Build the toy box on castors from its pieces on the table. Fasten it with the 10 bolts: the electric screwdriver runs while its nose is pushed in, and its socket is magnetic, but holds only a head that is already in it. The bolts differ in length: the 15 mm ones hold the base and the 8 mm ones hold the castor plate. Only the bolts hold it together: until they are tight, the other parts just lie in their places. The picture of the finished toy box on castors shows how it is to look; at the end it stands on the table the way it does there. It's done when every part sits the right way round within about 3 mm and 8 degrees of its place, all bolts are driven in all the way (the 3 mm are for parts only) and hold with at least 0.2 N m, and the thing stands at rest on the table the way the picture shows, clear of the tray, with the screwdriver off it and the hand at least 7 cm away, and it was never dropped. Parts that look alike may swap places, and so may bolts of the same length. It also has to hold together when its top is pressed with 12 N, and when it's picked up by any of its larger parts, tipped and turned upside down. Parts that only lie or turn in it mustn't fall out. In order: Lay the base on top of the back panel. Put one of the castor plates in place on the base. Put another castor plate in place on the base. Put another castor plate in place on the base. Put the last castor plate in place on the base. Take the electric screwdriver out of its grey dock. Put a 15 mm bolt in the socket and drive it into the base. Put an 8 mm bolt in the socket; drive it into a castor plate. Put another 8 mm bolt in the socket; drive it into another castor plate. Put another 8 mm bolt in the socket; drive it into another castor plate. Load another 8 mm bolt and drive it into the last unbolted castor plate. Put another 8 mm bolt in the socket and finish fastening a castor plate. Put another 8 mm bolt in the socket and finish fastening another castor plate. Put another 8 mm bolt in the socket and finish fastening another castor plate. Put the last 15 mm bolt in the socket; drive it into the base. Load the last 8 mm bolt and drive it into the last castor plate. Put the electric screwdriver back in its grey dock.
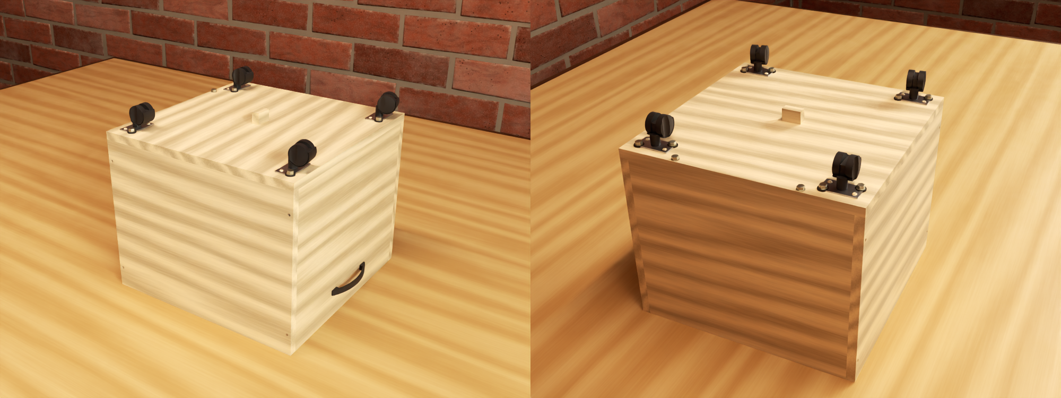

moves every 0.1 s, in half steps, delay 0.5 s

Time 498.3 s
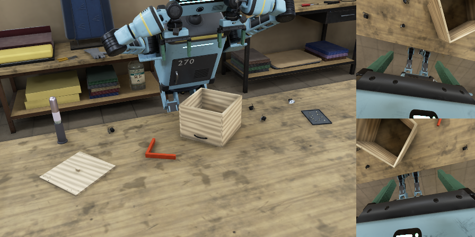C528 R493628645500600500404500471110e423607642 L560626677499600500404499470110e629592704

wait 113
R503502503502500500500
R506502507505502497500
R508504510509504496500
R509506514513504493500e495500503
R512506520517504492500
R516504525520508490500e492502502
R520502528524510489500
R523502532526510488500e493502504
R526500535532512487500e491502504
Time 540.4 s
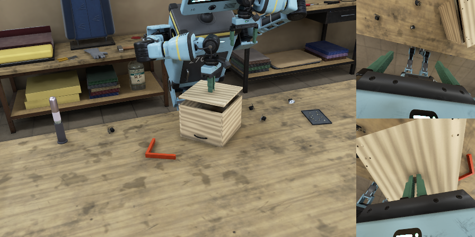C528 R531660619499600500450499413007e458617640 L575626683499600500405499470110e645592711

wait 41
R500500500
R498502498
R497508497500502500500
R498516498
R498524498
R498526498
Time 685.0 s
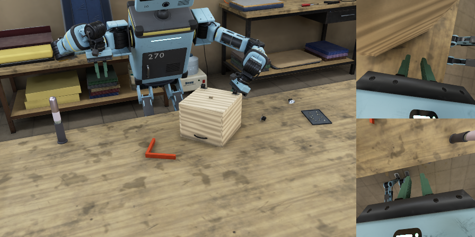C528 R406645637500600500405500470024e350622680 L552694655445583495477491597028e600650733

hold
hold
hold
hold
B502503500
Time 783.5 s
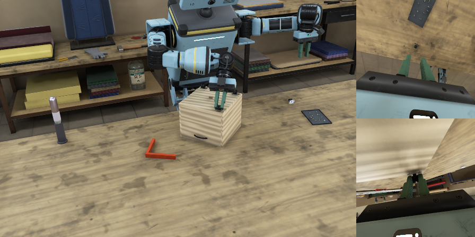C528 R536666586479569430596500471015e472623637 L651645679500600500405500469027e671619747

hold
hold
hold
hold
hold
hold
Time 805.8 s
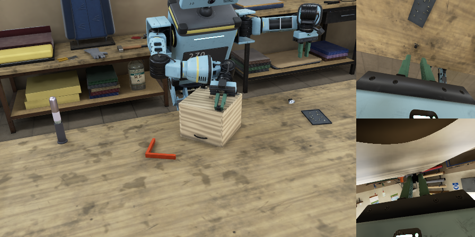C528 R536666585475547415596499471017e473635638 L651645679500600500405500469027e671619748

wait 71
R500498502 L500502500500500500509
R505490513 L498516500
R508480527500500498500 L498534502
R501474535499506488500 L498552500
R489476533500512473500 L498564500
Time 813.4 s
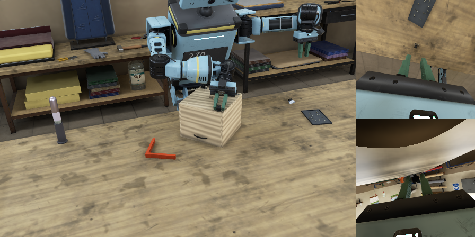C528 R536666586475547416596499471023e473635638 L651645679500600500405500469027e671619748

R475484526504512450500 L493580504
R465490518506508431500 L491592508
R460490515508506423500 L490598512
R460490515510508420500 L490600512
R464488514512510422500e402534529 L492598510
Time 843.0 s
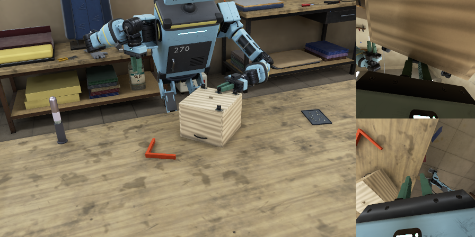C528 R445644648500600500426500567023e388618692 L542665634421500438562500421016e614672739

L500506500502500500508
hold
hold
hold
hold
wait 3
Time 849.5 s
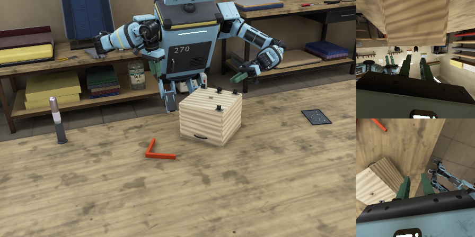C528 R474649643509599508429501570029e408617677 L564660652425529441550466420024e640650755

R603510482508506490500 L575478566496538442500
R603512484508506490500 L578478567500540443500
R605514484508504490500 L582478567503544446500
R599514483506504491500 L582478567505548448500e506464517
R587510486507504492500 L580478567508548451500
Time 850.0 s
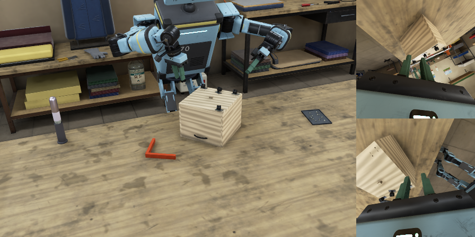C528 R502653639518597516433500574029e431619669 L584657670440565453501442418024e647635766

R567506488505504495500 L575478566512550452500
R547508492503502495500 L575480566515552454500
R527506494 L571480563518550459500
R512502498500502498500 L565482558518544468500
R502500500 L553484546515536474500
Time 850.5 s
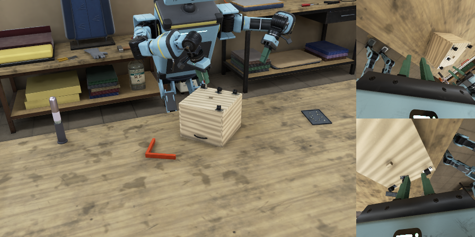C528 R529656634527594522436500577029e457620668 L605651688465590472443456430024e650625773

L540488534512526481500
L523494522510516488500
L510498508
L502500502502502500500
hold
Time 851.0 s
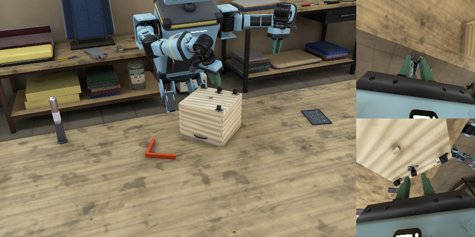C528 R539657633530592524437500578029e465620669 L624646705492600494409491460024e650621776

hold
hold
hold
hold
hold
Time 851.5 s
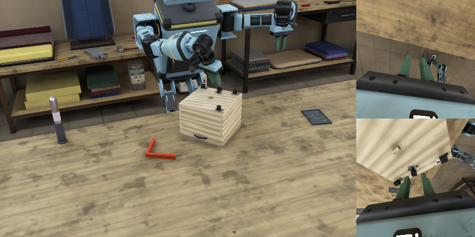C528 R538657633530592524437500578029e464620669 L629644709499600500405499469024e650621776

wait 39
R504506499
R511518502500502500500
R515530505500504500500
R514532507
R510528508
R507520505
R504512501
R502508502
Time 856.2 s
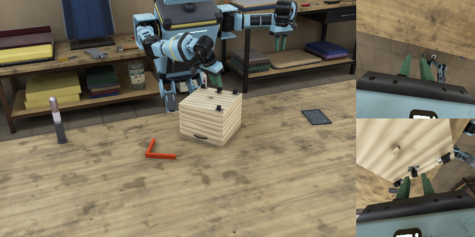C528 R540661633530592524439500579029e465622669 L629645709499600500405499469024e650621776

R502506500
R502504500
hold
R500502502
hold
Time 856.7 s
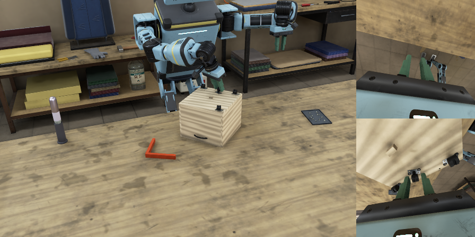C528 R542665635530592524439500579029e466625670 L629644709499600500405499469024e650621776

hold
hold
hold
hold
hold
hold
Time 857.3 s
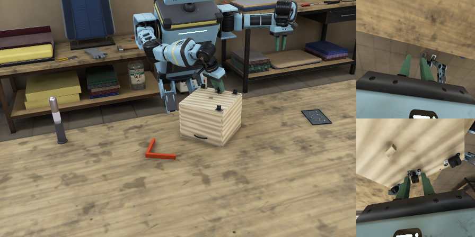C528 R542666635530592524439500579029e466626670 L629644709499600500405499469024e650621776

hold
hold
hold
hold
hold
hold
hold
hold
hold
R500500500500500500471
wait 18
R500494500
R498476500e500480500
R496462499498494500500
R491466494489480498500 L500500500
R486480491483464495500
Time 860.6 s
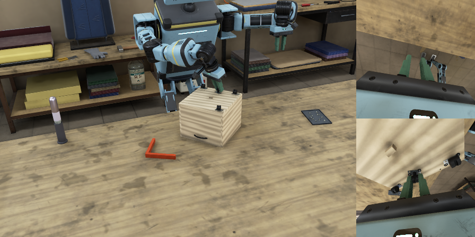C528 R542666635530592524439500579016e466626670 L629644709499600500405499469024e650621776

R481488488476450495500
R477496487473442498500
R477498487473438498500
R477500487473438498500
R476500485473438500500e483490495
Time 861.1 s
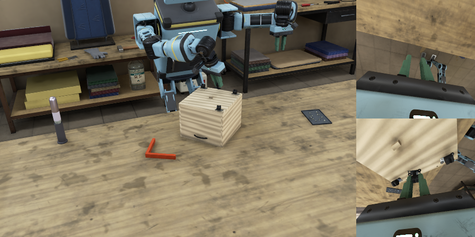C528 R540659634528593521428506569016e465621670 L629645709499600500405499469024e650621776

R476500485476438501500
R477498487476436503500
R474498485477436505500
R474500485479436507500
R474500485479436507500
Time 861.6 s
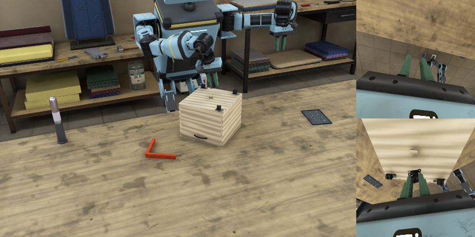C528 R534659630521597511403519516016e461619669 L629645709499600500405499469024e650621776

R477500487481436508500e481490498
R475500487482436510500 Le500492502
R475498487482436510500
R477492487484434510500
R475510487487434515500
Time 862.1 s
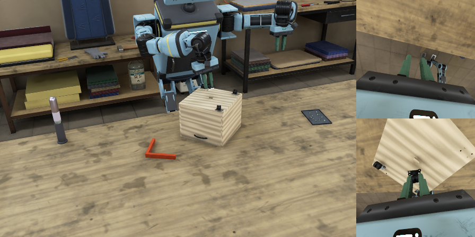C528 R527658626513599501412512455016e457618668 L629644709499600500405499469024e650621776

R476500485485436515500
R474500485485436515500
R472498485487436517500
R474498485488436519500
R477496487490436521500
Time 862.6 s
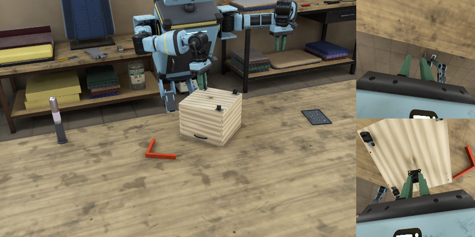C528 R521659622506599491454494411016e453616668 L628645709499600500405499469024e650620776

R477496487490438522500
R477498487490438522500e488486502
R477498487493436524500 Le500500498
R476498485495436526500e488488501
R475508487496438529500 Le501510494
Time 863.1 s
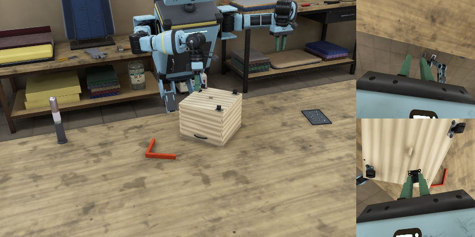C528 R514658618498598480515481403016e449615668 L629644709499600500405499469024e650620776

R478488484493440526500
R481498490497444525500
R482510492499454525500
R486510491499468516500
R490512492500482508500
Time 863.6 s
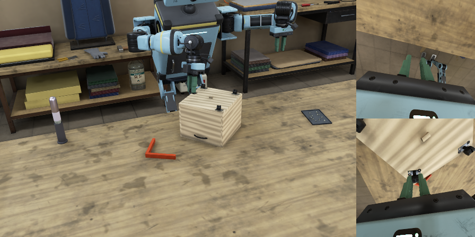C528 R507658614490595470570486430016e446612668 L629645709499600500405499469024e650621776

R493516497
R498516500
R500512500
R500508500
hold
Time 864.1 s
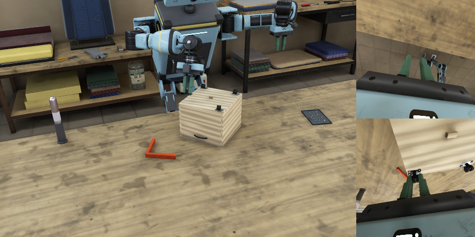C528 R503659612485592464592499461016e443611668 L629644709499600500405499469024e650620776

R498502500
hold
R500502500
hold
hold
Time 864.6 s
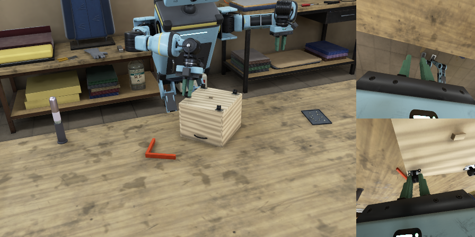C528 R503662612485592464592500461016e443613668 L629644709499600500405499469024e650620776

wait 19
R497502495
R492504481
R490506471
R490508473
R494508481
R496506491
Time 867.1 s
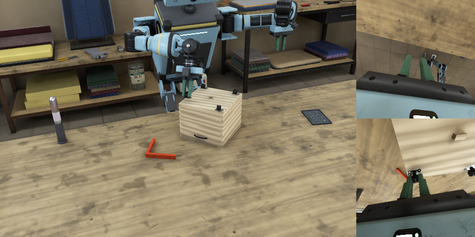C528 R502662611485592464592499461016e443613668 L629644709499600500405499469024e650620776

R500506498
R500506500
R500504502
R500504502
R500504500
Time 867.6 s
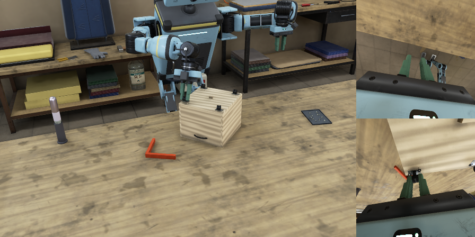C528 R500664606485592464592500461016e444615668 L629644709499600500405499469024e650620776

R500504500
R498504500
hold
hold
hold
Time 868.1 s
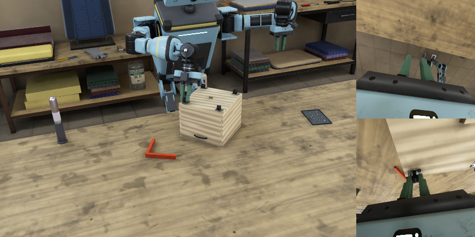C528 R500665606485592464592499461016e444615668 L629644709499600500405499469024e650620776

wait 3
R502502498
R502504498
R502504500
R502504502
hold
R500506502
hold
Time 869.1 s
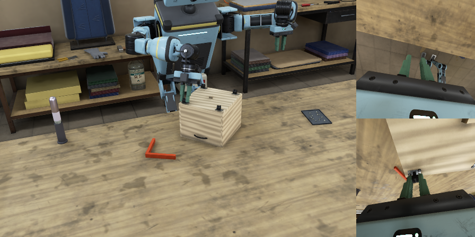C528 R500666606485592464592500461016e444616668 L629644709499600500405499469024e650620776

R498506502
R498506500
R500506498
hold
R502506500
hold
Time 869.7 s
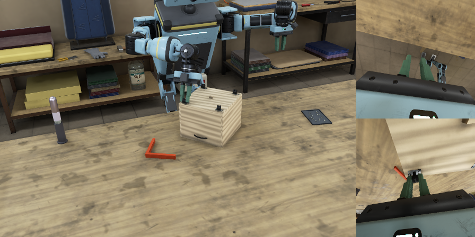C528 R500666606485592464592499461016e443616668 L629644709499600500405499469024e650620776

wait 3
Re499560496
R500506500500500500514
R500504500500500500508
hold
hold
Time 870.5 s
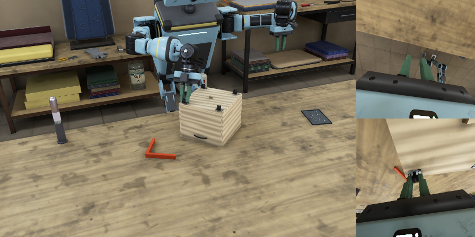C528 R500666606485592464592500461016e444616668 L629644709499600500405499469024e650620776

hold
hold
hold
hold
hold
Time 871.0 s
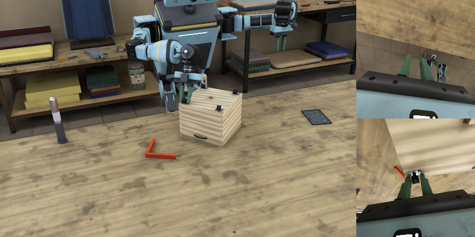C528 R500667606485592464592500461024e444623667 L629644709499600500405499469024e650621776

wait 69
R502492502
R506476507
R502462520501506496528
R494456532500516492500
R487460544497528478500
R481472553494540460500
R476484560495548446500
R474488563497552439500
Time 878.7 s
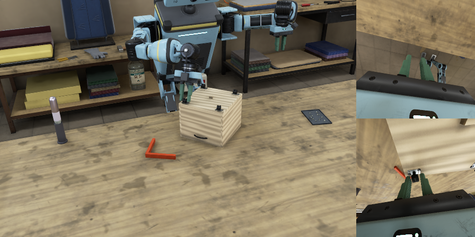C528 R501663607485592464592500461024e443621667 L629644709499600500405499469024e650621776

R473486565504554442500e400526531
R472486569513554446500
R469486568520556451500
R465490565528558459500
R463490565532558467500
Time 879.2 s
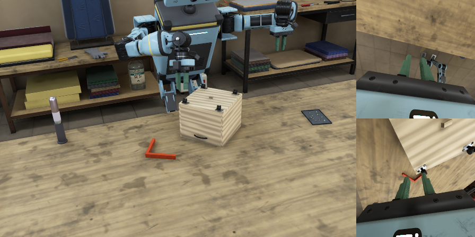C528 R496655621504593462569470434045e423625671 L629644709499600500405499469024e650621776

R465490569535560470500
R464490571537564480500e461490527
R459490568538566494500
R457490566538568506500
R455492567538570516500
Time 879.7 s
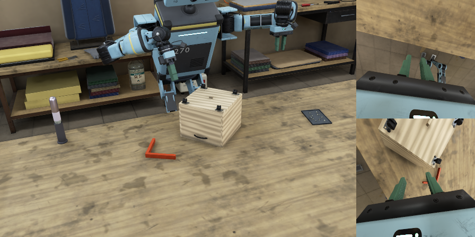C528 R488651639526591467509464407052e404629680 L629644709499600500405499469024e650620776

R455490569531570522500e500456500
R455490569526570525500e493432508 Le499504496
R459490566521566520500e487438515
R467490558516558507500 Le500504498
R477492548510546498500e476488521
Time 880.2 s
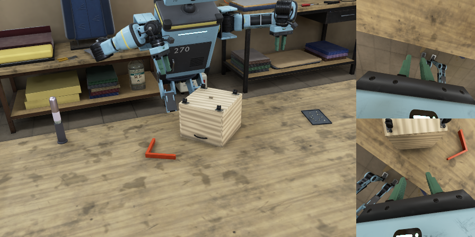C528 R477648657518597483449494414052e398625683 L629645709499600500405499469024e650620777

R482496539508534498500 Le501510496
R488490523504522499500e486490513
R494500511 Le501506496
Re497492505
Le501508496
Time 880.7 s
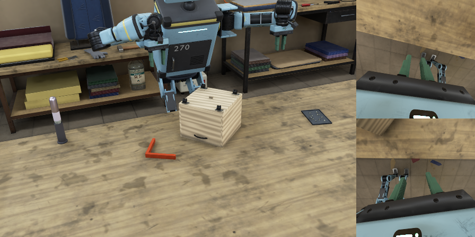C528 R467646674499600498410498457052e394615687 L629645709499600500405499469024e650620777

hold
hold
hold
hold
hold
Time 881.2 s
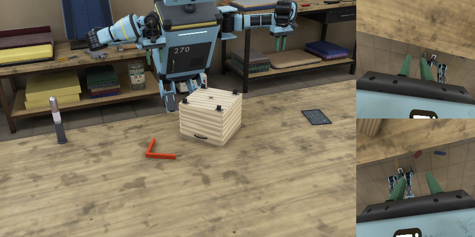C528 R465645679499600500405499469052e392614689 L629645709499600500405499469024e650621776

B501499500
B501496500
B502493500
B503490500
B504487500
B504485500
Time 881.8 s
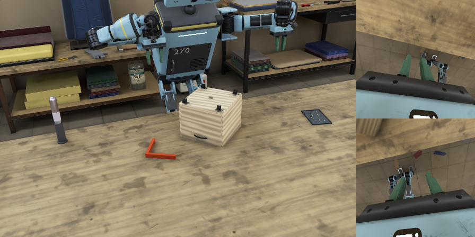C528 R465645679499600500405499469052e392614689 L629644709499600500405499469024e650620776

B504483500
B505480500
B506478499
B507476499
B508473500
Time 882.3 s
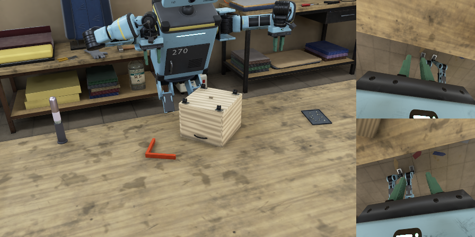C528 R460645676499600500405499469052e387614685 L624644706499600500405499469024e645620773

B508471500
B508470500
B509468500
B510466500
B510465499
